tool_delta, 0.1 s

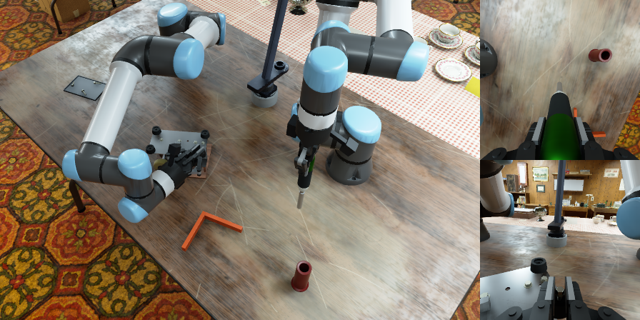R -133 972 810, 54 16 83, 84 -4 -54, 11. L 153 757 601, 0 100 0, -46 0 -89, 31. Camera 1859, 0 78 63, 100 0 0

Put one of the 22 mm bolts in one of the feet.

R500500500500500500514 L500500499500500500470
